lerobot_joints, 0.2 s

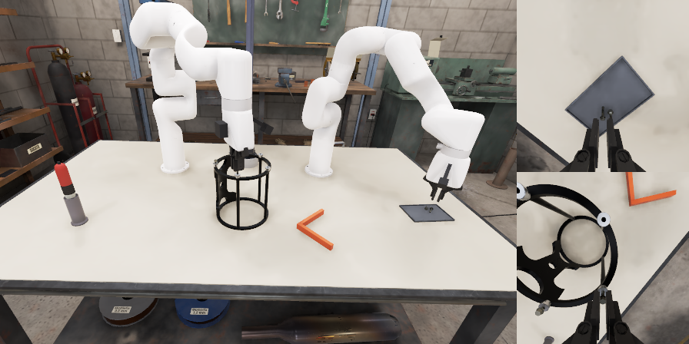R joints 25 10 13 103 -2 67 99, 479 -11 240, 0 0 -100, 87 50 0, 7. L joints -38 11 -10 130 3 40 -88, 369 670 86, 0 0 -100, -62 -79 0, 10. Camera 1145 40 559, -89 1 -46, 0 100 3
{"right_j1.pos": 25.5, "right_j2.pos": 10.4, "right_j3.pos": 12.8, "right_j4.pos": 102.5, "right_j5.pos": -2.5, "right_j6.pos": 67.1, "right_j7.pos": 99.0, "right_grip.pos": 8, "left_j1.pos": -37.8, "left_j2.pos": 10.8, "left_j3.pos": -10.0, "left_j4.pos": 129.6, "left_j5.pos": 2.7, "left_j6.pos": 40.1, "left_j7.pos": -87.7, "left_grip.pos": 11}

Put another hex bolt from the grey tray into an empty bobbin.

{"right_j1.pos": 25.5, "right_j2.pos": 10.5, "right_j3.pos": 12.8, "right_j4.pos": 102.8, "right_j5.pos": -2.5, "right_j6.pos": 66.6, "right_j7.pos": 99.1, "right_grip.pos": 0, "left_j1.pos": -37.8, "left_j2.pos": 10.8, "left_j3.pos": -10.0, "left_j4.pos": 129.6, "left_j5.pos": 2.7, "left_j6.pos": 40.1, "left_j7.pos": -87.7, "left_grip.pos": 11}
